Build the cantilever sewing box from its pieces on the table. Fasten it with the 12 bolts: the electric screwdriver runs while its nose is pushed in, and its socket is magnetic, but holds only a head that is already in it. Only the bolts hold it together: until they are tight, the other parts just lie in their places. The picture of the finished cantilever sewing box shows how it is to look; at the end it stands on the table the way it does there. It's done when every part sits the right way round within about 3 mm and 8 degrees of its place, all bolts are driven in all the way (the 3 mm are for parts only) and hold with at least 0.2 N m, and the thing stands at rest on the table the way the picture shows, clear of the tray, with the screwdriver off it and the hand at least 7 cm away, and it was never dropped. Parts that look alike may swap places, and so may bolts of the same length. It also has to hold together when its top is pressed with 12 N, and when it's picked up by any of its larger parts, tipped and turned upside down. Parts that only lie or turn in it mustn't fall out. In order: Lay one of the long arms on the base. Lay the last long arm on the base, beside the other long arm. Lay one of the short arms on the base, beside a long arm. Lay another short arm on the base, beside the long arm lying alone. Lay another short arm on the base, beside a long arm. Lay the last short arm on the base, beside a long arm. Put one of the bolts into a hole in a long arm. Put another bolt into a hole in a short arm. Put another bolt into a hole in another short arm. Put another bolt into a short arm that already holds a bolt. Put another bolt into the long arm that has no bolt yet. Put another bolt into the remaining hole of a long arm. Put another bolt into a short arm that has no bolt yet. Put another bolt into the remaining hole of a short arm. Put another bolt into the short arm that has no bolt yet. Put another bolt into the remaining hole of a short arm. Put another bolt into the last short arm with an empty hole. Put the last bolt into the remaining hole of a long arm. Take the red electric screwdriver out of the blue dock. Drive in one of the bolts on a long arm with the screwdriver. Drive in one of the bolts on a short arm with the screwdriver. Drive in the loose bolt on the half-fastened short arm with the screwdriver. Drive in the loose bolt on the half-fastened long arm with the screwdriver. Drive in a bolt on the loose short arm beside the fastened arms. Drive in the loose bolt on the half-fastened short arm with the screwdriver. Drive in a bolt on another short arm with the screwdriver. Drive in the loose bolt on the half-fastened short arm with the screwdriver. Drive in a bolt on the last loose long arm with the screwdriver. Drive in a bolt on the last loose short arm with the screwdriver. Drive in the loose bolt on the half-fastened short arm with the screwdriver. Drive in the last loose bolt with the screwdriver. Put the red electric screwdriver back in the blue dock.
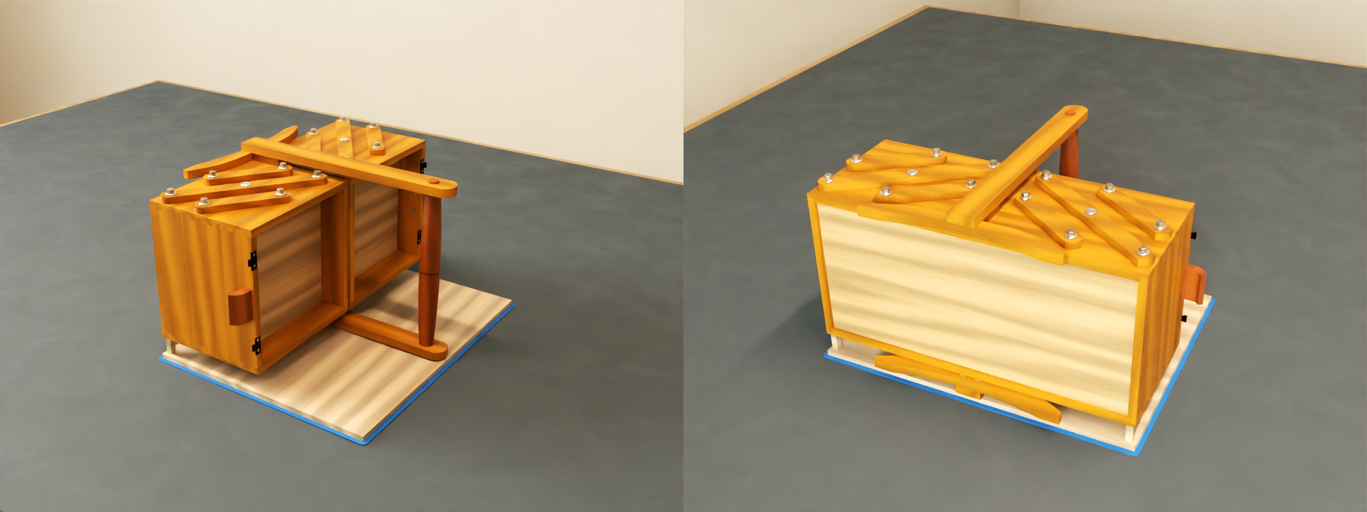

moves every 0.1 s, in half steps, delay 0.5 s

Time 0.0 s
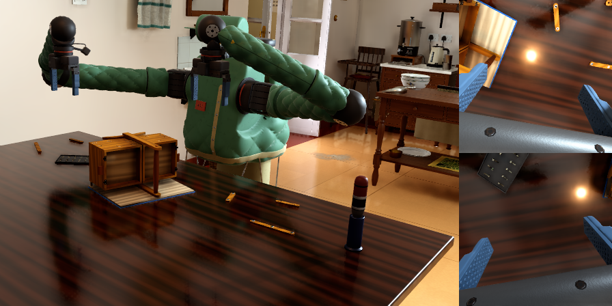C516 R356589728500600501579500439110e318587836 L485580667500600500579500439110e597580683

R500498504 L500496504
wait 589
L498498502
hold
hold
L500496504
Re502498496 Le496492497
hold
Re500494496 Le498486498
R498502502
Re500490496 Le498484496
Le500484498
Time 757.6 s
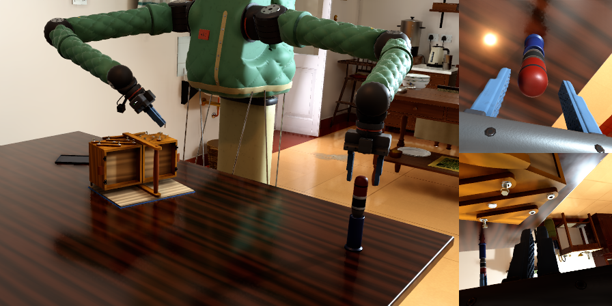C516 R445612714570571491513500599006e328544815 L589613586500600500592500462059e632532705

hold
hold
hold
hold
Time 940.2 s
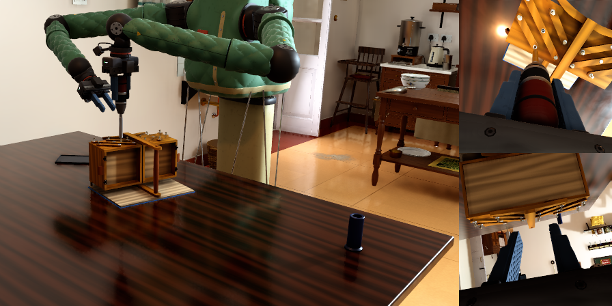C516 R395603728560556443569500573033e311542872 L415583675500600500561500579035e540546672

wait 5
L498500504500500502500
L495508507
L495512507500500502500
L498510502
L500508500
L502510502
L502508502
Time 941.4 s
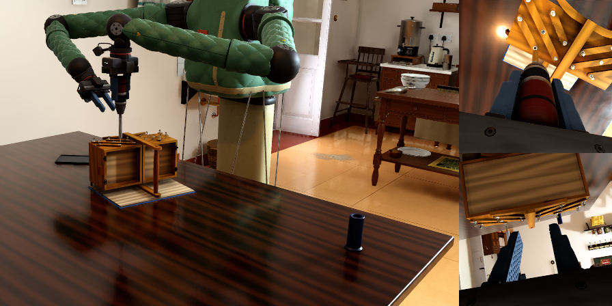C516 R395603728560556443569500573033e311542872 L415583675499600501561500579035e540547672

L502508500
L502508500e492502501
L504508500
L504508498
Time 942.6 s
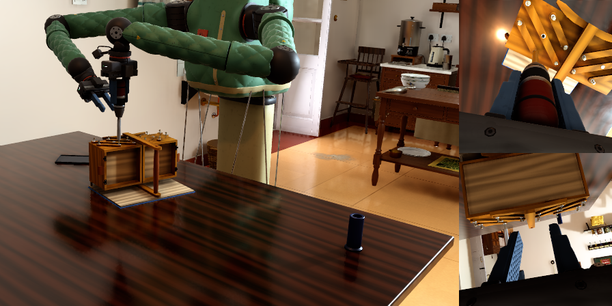C516 R395603728560556443569500573033e311542872 L414585675498600502561500579035e540548672

hold
hold
hold
hold
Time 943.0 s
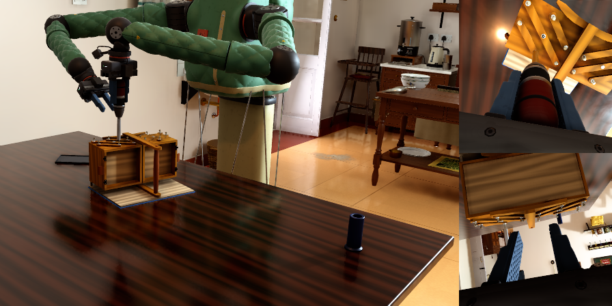C516 R395603728560556443569500573033e311542872 L414585675498600502561500579035e540548672

hold
hold
hold
hold
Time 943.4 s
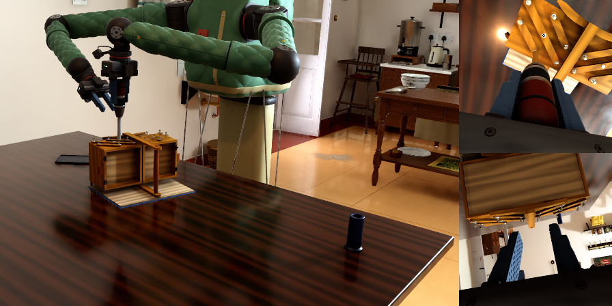C516 R395603728560556443569500573033e311542871 L414585675498600501561501579035e540548672

L504510502
L504504500
L506498499
L508492499
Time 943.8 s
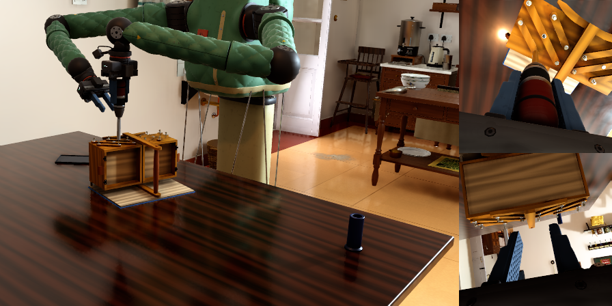C516 R395603728560556443569500573033e311542872 L414585675498600501561501579035e541548672

L508490501
L508484503
L508484503
L506488501
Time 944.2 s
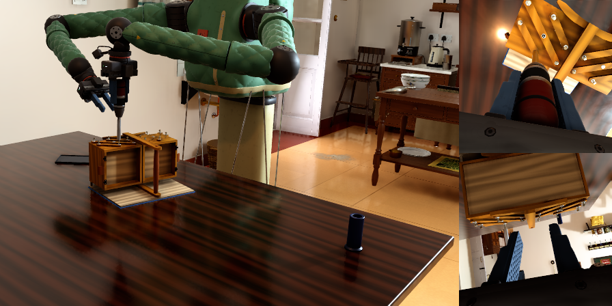C516 R395603728560556443569500573033e311542872 L414585675498600501561500579035e540548672

L504492500
L502494500
L502494500
hold
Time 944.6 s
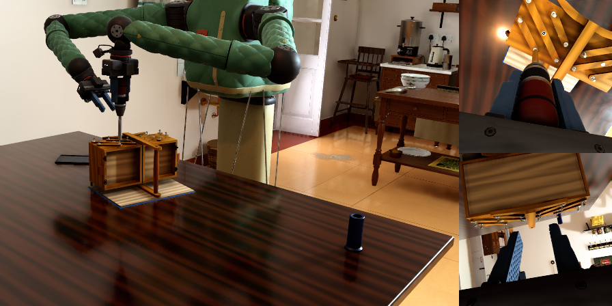C516 R395603728560556443569500573033e311541872 L415584675498600501561501579035e541547672

hold
hold
hold
hold
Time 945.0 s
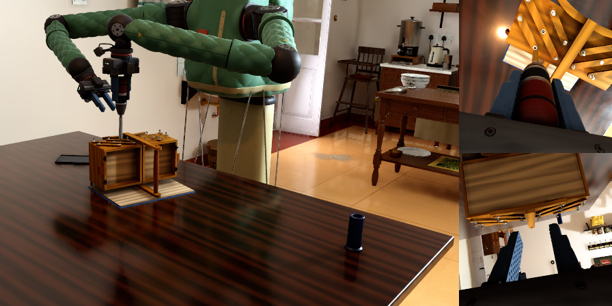C516 R395603728560556443569500573033e311541872 L416583675499600501561500579035e541547672

hold
hold
hold
hold
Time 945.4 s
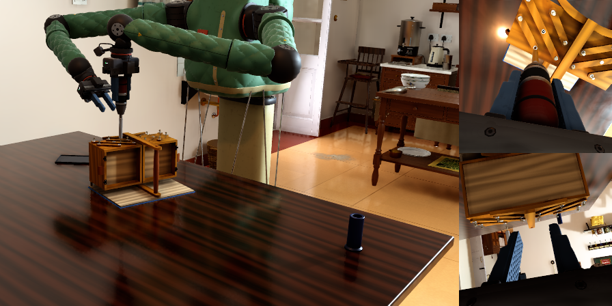C516 R395603728560556443569500573033e311541872 L416583675499600501561500579035e541546672

hold
hold
hold
hold
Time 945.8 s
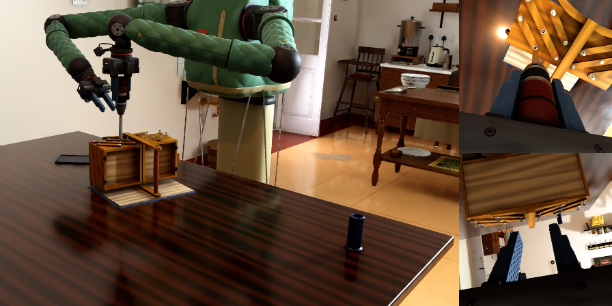C516 R395603728560556443569500573033e311541872 L416583675499600501561500579035e541546672

hold
hold
hold
hold
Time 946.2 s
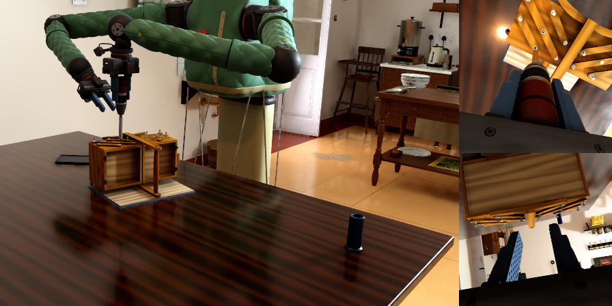C516 R395603728560556443569500573033e311541872 L416583675499600501561500579035e541546672

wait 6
L502494502
hold
hold
hold
hold
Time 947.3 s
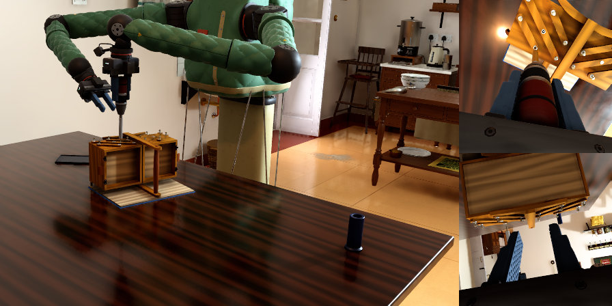C516 R395603728560556443569500573033e311541872 L416583675499600501561500579035e541546672

hold
hold
hold
hold
hold
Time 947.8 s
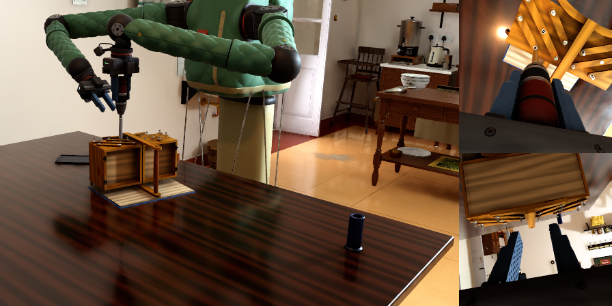C516 R395603728560556443569500573033e311541872 L416583675499600501561500579035e541546672

hold
hold
hold
hold
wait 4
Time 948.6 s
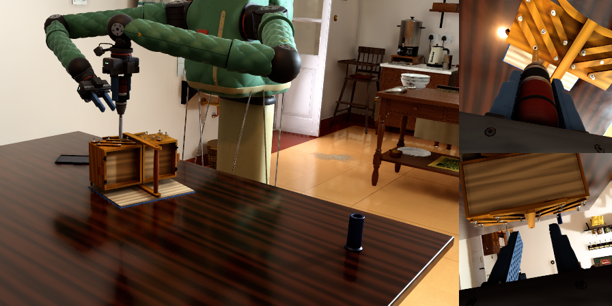C516 R395603728560556443569500573033e311541872 L416583675499600501561500579035e541546672

hold
hold
hold
hold
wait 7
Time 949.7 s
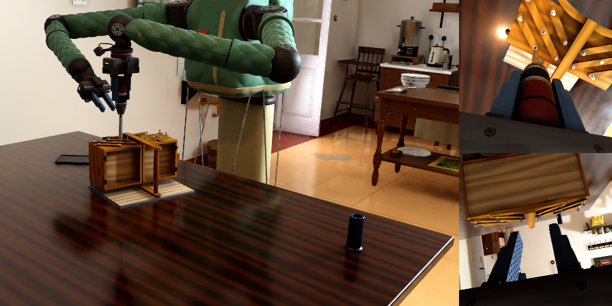C516 R395603728560556443569500573033e311541872 L416583675499600501561500579035e541546672

hold
hold
hold
hold
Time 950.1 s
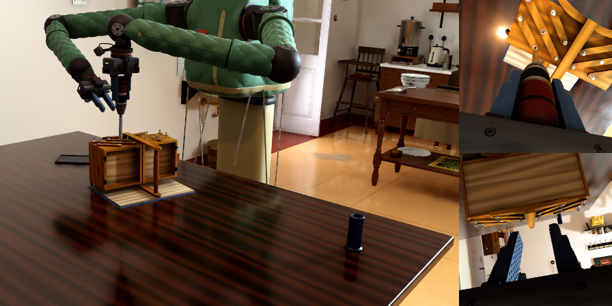C516 R395603728560556443569500573033e311541872 L416583675499600501561500579035e541546672

hold
hold
hold
hold
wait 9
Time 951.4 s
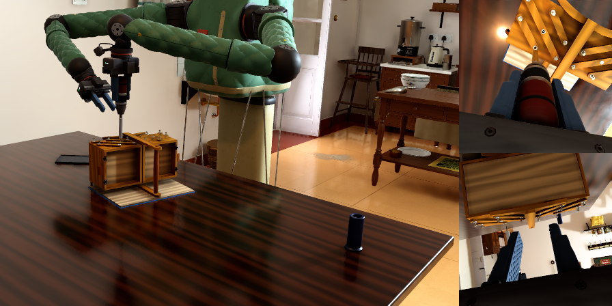C516 R395603728560556443569500573033e311541872 L416583675499600501561500579035e541546672

hold
hold
hold
hold
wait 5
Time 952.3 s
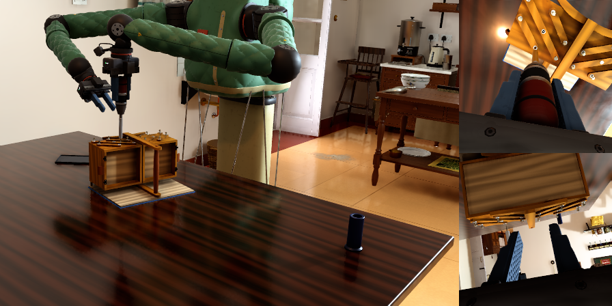C516 R395603728560556443569500573033e311541872 L416583675499600501561500579035e541546672

hold
hold
hold
hold
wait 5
